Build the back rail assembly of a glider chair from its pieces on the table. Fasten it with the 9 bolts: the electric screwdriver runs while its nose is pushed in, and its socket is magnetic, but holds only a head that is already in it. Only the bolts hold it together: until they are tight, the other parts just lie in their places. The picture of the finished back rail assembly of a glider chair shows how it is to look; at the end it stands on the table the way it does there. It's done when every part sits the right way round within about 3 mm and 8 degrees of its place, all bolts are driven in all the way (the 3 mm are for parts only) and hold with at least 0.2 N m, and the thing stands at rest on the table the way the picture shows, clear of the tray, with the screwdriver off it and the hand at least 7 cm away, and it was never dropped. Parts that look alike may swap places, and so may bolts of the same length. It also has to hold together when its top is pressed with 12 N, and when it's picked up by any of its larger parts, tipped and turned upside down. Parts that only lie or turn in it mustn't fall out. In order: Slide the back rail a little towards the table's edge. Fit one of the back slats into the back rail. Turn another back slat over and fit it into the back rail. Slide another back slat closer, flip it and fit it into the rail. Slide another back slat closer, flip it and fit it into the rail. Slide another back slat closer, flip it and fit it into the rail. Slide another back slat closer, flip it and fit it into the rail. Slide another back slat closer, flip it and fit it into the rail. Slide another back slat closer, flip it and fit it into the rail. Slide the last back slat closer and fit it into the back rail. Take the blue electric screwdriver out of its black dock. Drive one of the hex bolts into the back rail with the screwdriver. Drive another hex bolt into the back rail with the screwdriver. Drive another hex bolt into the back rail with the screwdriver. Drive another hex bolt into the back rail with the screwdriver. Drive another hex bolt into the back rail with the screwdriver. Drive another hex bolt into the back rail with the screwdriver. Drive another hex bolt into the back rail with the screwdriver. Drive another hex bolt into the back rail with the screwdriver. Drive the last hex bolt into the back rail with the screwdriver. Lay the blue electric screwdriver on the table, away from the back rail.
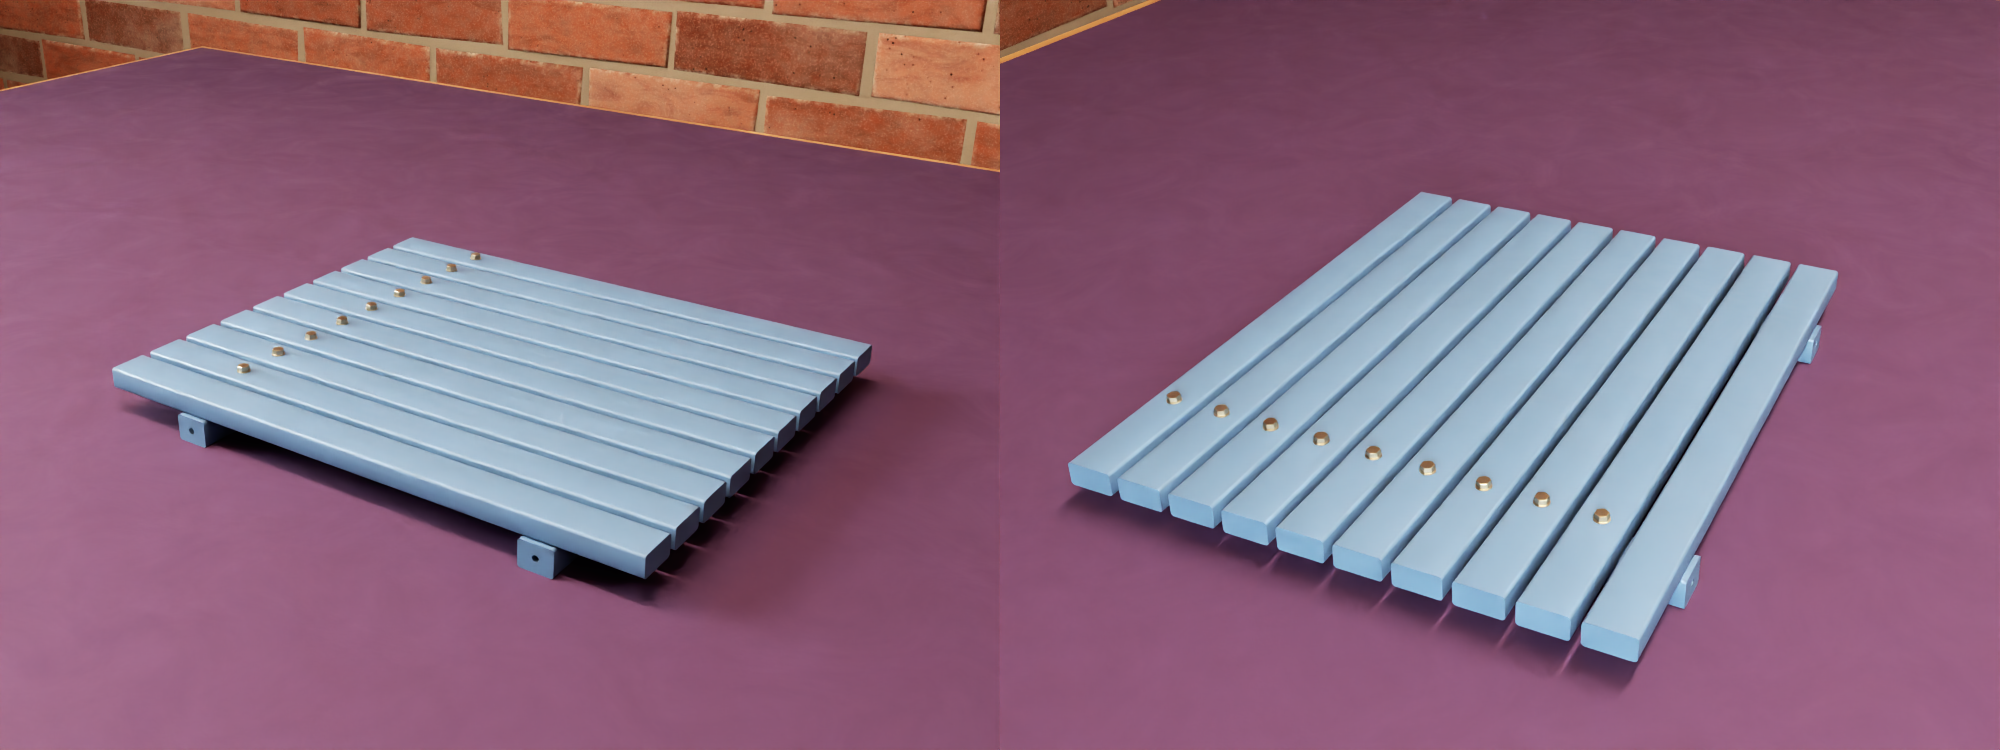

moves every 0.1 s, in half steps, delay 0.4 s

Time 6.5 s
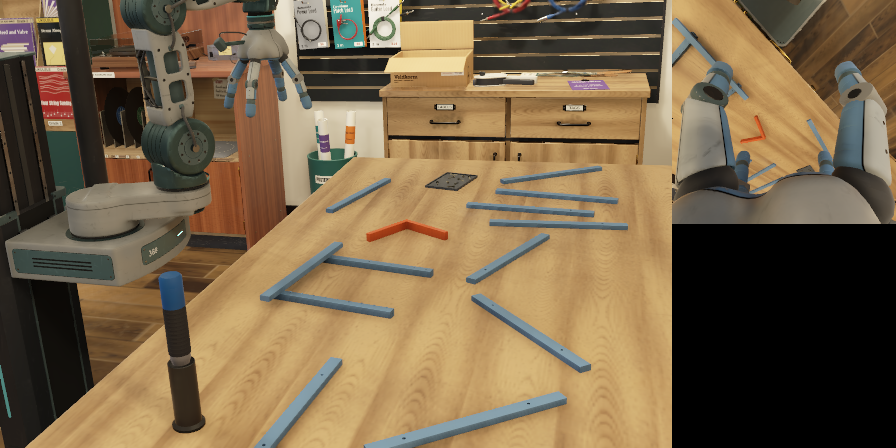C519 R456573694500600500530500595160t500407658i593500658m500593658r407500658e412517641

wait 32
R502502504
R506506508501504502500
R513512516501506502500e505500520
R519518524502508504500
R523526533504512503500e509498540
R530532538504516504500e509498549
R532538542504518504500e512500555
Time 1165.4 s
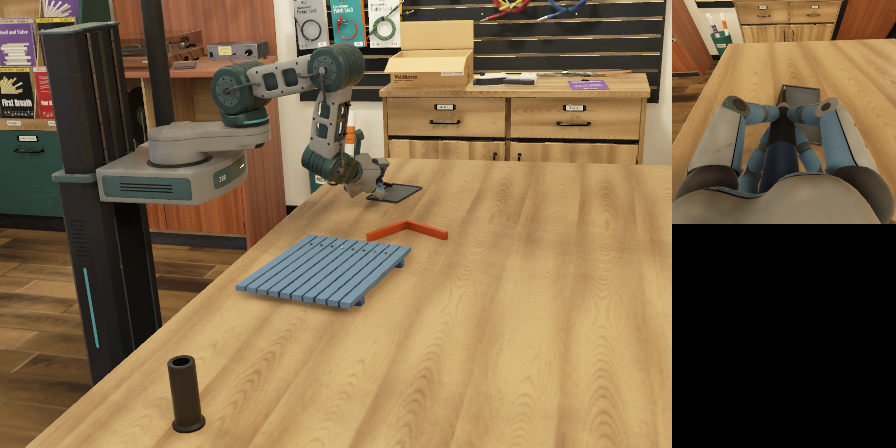C519 R516640761536539585554565447024t500478655i519500655m500521655r479500655e496555684

R496498506t499518491i473502482m495467477r534502477
R497500503t499518491i473502483m495467477r534502477
Rt499518491i473502483m495467477r534502477
Rt499518491i473502483m495467478r534502477
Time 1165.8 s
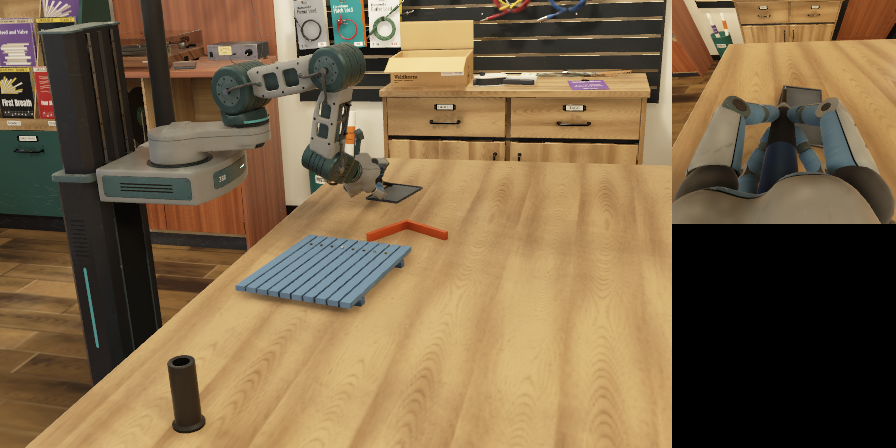C519 R516640762536539585554565447024t500478655i519500655m500521655r479500655e496555685

Rt499518491i473502483m495467478r534502477
Rt499518491i473502483m495467478r534502477
R501500502496496495500t499518491i473502483m495467477r534502477
R501500502493492485500t499518491i473502483m495467477r534502477
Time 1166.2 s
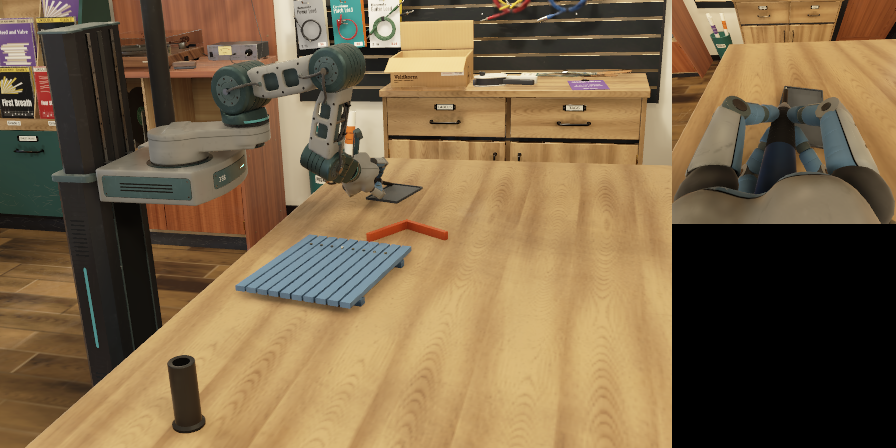C519 R515640763536539584554565446024t500478655i519500655m500521655r479500655e496555685

R501500502489486474500t499518491i473502483m495467477r534502477
R499500503484482465500t499518491i473502483m495467477r534502477
R499500503481480460500t499518491i473502484m495467478r534502477
R499500503480478456500t499518491i473502484m495467478r534502477
R499500503480478452500t499518490i473502483m495467477r534502476
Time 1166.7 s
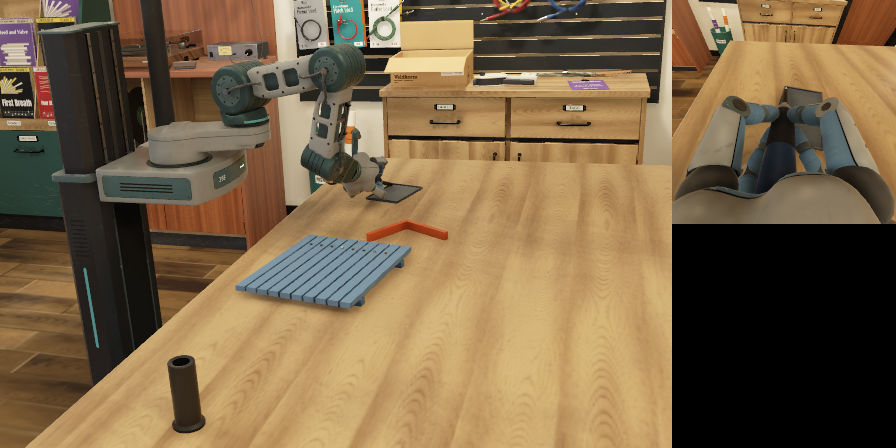C519 R515640763536539585561559447024t500478655i519500655m500521655r479500655e496555685

R499500503480476450500t499518490i473502483m495467477r534502476
R499500503478476452500t499518490i473502483m495467477r534502476
R499500503478476452500t499518491i473502484m495467478r534502477
R498500501478476452500t499518491i473502484m495468479r534502477
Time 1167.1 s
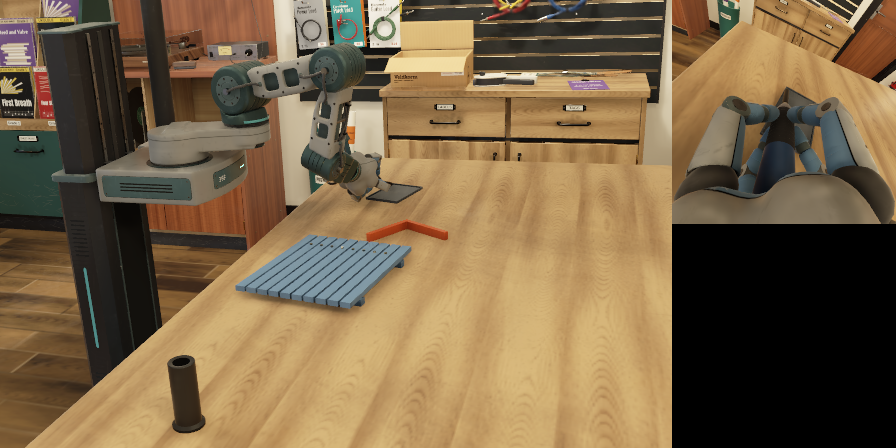C519 R515640763536539585582530451024t500478655i519500655m500521655r479500656e496555685

R500500500478476452500t499518491i473502484m495468479r534502476
R501500502478476452500t499518490i473502483m495467478r535501476
R500502500478478452500t499519490i473502483m495467478r535501476
R498502501480478452500t499519490i473502483m495468479r534501476
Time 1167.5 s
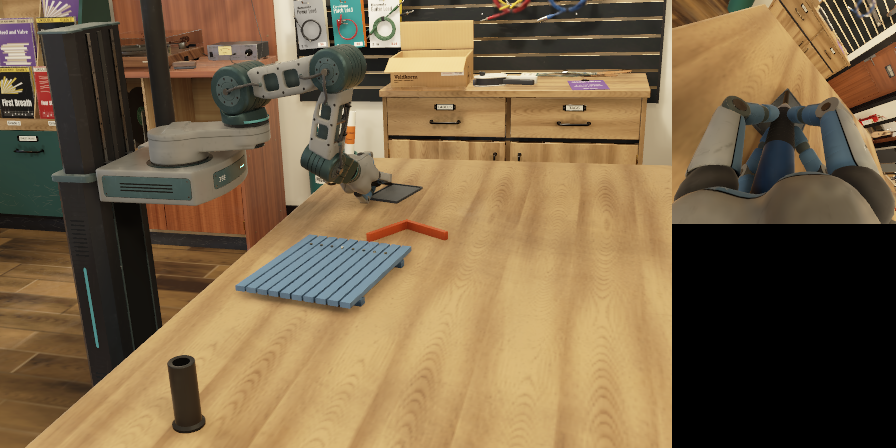C519 R515640763536539585593492464024t500478655i519500655m500521655r479500655e496556685

R499500503480476452500t499519491i473502484m495468479r534501477
R501500502478476452500t499519491i473502484m495468479r534501477
R500500500478478452500t499519490i473502483m495467478r534501476
R501500502479478454500t499519490i473502483m495467478r534501476
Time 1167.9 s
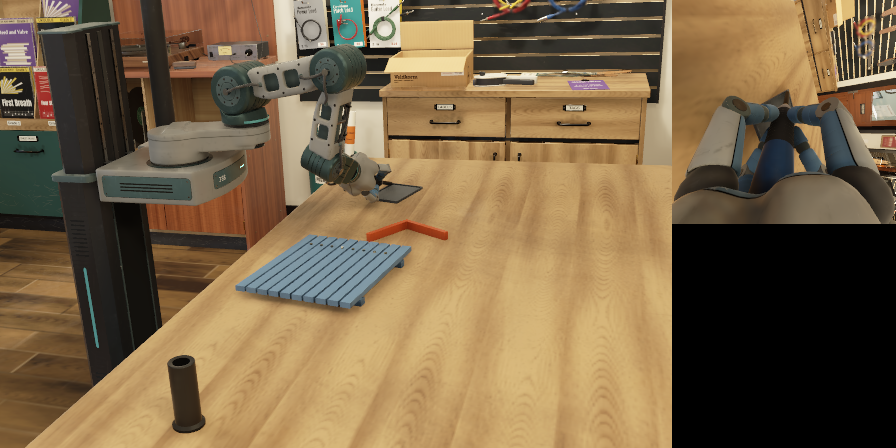C519 R515640763536539585588455483024t500478655i519500655m500521655r479500655e497556685

R501500502480480458500t499519490i473501483m495468478r534501476
R500502500484482463500t499519490i473501484m495468479r533501478
R500502500486486471500t499519490i473501483m495468479r533501478
R502496499491490480500t499519490i473501483m495468479r533501478
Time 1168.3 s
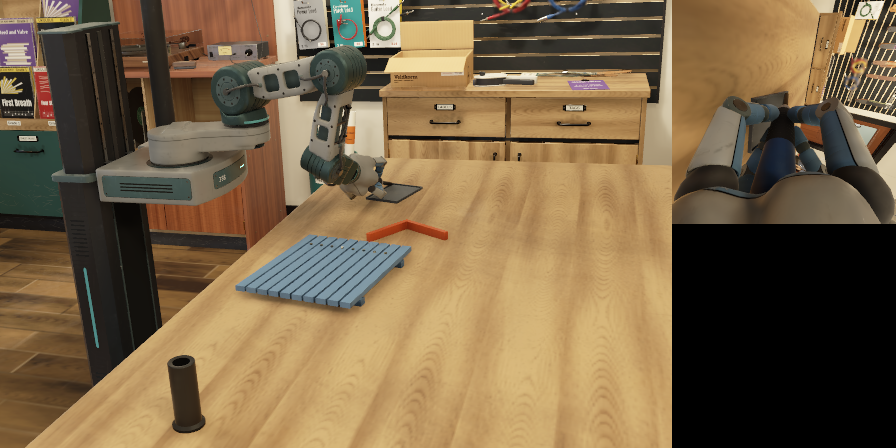C519 R515641763536539585568426505024t500478656i519500655m500521655r479500655e497556684

R504492501494492487500t499519490i473501483m495468479r533501477
R506484498494496494500t499519489i473501483m495468478r533501477
R505478496491498499500t499519489i473501483m495468478r533501477
R504472499488498502500t499519490i473501483m495468479r533501477
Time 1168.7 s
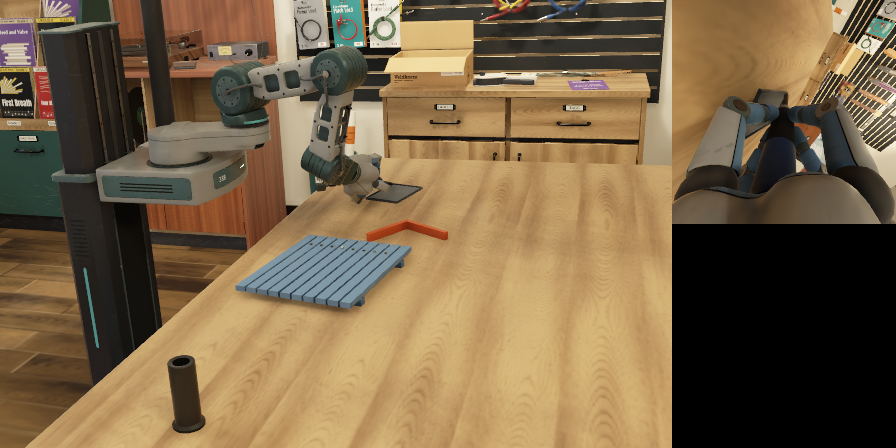C519 R515641763536539585546413520024t500478656i520500655m500521655r479500655e497556684

R504468501484498503500t499519490i473501483m495468479r533501477
R509462503480498504500t499519490i473501483m495468479r534501477
R512456505477496507500t499519490i473501483m495468479r534501477
R513454506473496509500t499519490i473501483m495468479r534501477
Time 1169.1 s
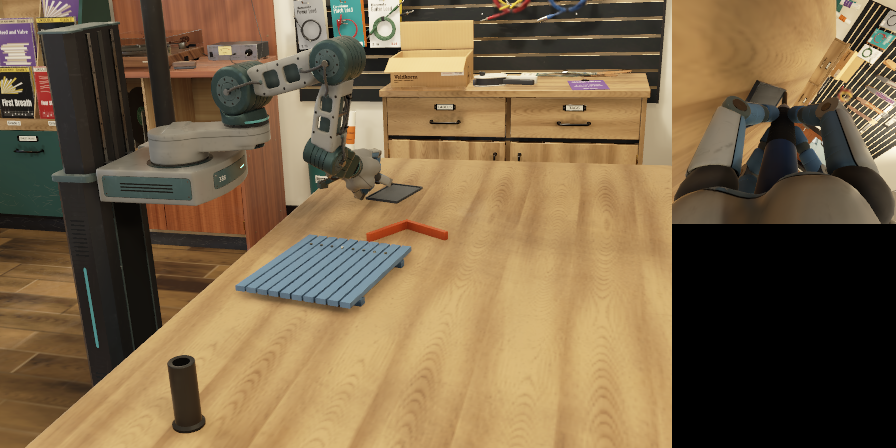C519 R516637762535542584541413526024t500478655i520500655m500521655r479500655e496551686

R513452506473498507500t499519490i473501483m495468478r533501477
R513458506475498506500t499519490i473501483m495468478r533501477
R510468505481498506500t499519490i473501483m495468479r534501477
R508480506489500504500t499519490i473501483m495468479r534501477
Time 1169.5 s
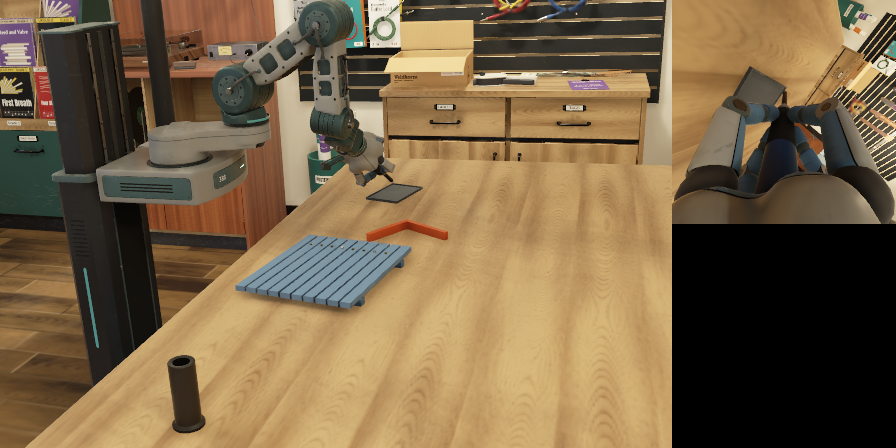C519 R518630763531556577544420540024t500478655i520500655m500521655r479500655e491532696

R505486503492500502500t499519490i473501483m495468479r534501477
R503492501t499519490i473501483m495468479r533501477
R502496499t499519490i473501483m495468479r533501477
Rt499519490i473501483m495468479r534501477
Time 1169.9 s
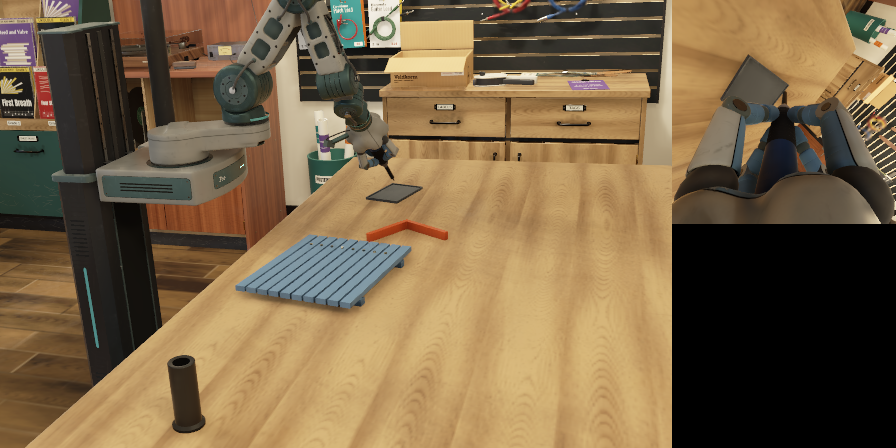C519 R520623764528569567547429553024t500478655i520500655m500521655r479500655e479515712

Rt499519490i473501483m495468479r534501477
Rt499519490i473501483m495468479r534501477
Rt499519490i473501483m495468479r534501477
Rt499519490i473501483m495468479r533501477
